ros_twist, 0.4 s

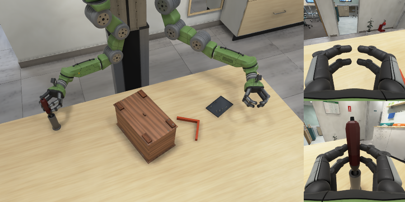R 360 -575 937, 85 -53 0, -53 -85 -1, 23, tips 19 -20 145, 18 18 145, -18 19 145, -18 -20 145. L 752 423 982, 91 -34 -25, -35 -94 0, 12, tips 18 14 130, 18 -13 130, -18 -14 130, -18 14 131. Base. Camera 1341 -361 1988, -61 23 -76, 34 94 0

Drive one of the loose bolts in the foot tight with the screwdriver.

right_twist: {linear: {x: 0.001, y: 0.001, z: 0.130}, angular: {x: 0.00, y: 0.00, z: 0.00}}
right_gripper: {position: 0.008}
right_thumb: {thumb_x: 0.000, thumb_y: 0.000, thumb_z: 0.000}
right_index: {index_x: 0.000, index_y: 0.000, index_z: 0.000}
right_middle: {middle_x: 0.000, middle_y: 0.000, middle_z: 0.000}
right_ring: {ring_x: 0.000, ring_y: 0.000, ring_z: 0.000}
left_twist: {linear: {x: 0.000, y: 0.000, z: 0.000}, angular: {x: 0.00, y: 0.00, z: 0.00}}
left_gripper: {position: 0.012}
left_thumb: {thumb_x: 0.000, thumb_y: 0.000, thumb_z: 0.000}
left_index: {index_x: 0.000, index_y: 0.000, index_z: 0.000}
left_middle: {middle_x: 0.000, middle_y: 0.000, middle_z: 0.000}
left_ring: {ring_x: 0.000, ring_y: 0.000, ring_z: 0.000}
cmd_vel: {linear: {x: 0.000, y: 0.000}, angular: {z: 0.000}}
